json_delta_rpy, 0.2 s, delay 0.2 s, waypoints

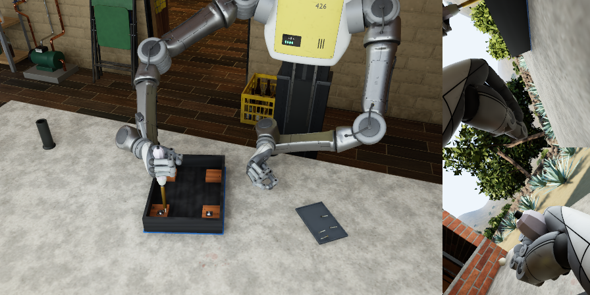R 725 -217 229, -14 99 4, 99 14 3, 0, tips 23 66 114, 22 45 69, 6 44 69, -11 40 64. L 587 2 76, 67 69 -26, -73 68 -7, 0, tips 19 -47 122, 20 -55 123, 7 -48 70, -11 -45 62. Base. Camera 1455 127 863, -77 -25 -59, -32 95 0

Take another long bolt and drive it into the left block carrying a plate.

{"right": {"position": {"x": 0.5, "y": -0.3, "z": 3.7}, "rotation": {"roll": 0.3, "pitch": -0.4, "yaw": 0.4}, "thumb": {"thumb_x": 1.2, "thumb_y": 3.3, "thumb_z": -3.0}, "index": {"index_x": 1.2, "index_y": 6.0, "index_z": -6.8}, "middle": {"middle_x": 1.0, "middle_y": 3.0, "middle_z": -3.0}, "ring": {"ring_x": -0.3, "ring_y": 6.6, "ring_z": -6.4}}, "left": {"position": {"x": 0.3, "y": 0.2, "z": 0.4}, "rotation": {"roll": 0.0, "pitch": 0.7, "yaw": 0.4}, "thumb": {"thumb_x": 2.0, "thumb_y": -17.6, "thumb_z": -9.0}, "index": {"index_x": 4.1, "index_y": 17.0, "index_z": -11.1}, "middle": {"middle_x": -0.2, "middle_y": -0.4, "middle_z": -0.9}, "ring": {"ring_x": 0.0, "ring_y": -0.5, "ring_z": -0.8}}, "base": {"forward": 0.0, "left": 0.8, "turn_left": 0.0}}
